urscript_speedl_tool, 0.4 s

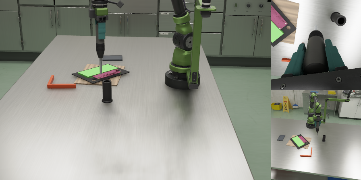R -146 442 1692, 0 100 -1, 31 -1 -95, 38. Camera 712, 0 38 92, 100 -1 0

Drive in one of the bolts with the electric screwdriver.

speedl(in_tool([-0.009, -0.237, 0.035, 0.01, 0.00, 0.64]), a=5)
rq_move(178)
